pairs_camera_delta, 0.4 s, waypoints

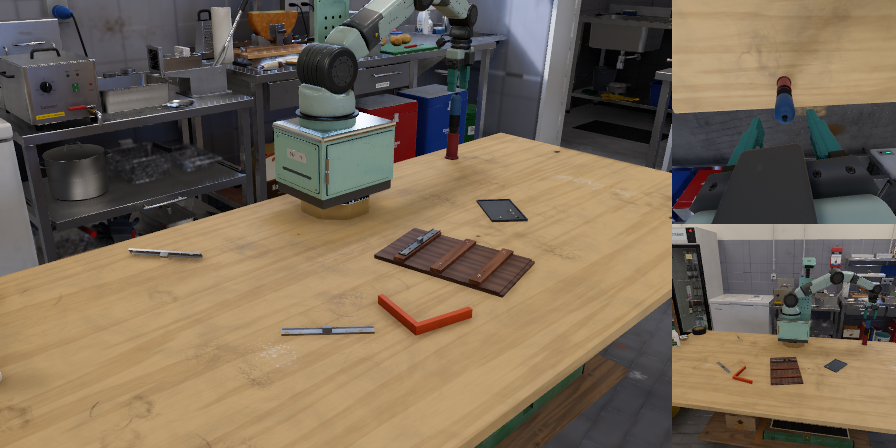R 400 -452 2066, 0 92 39, -66 30 -69, 62. Camera 647, 0 -92 -40

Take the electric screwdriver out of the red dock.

position x=-3 y=+34 z=+15 rotation rx=+0.0 ry=-0.2 rz=+0.5
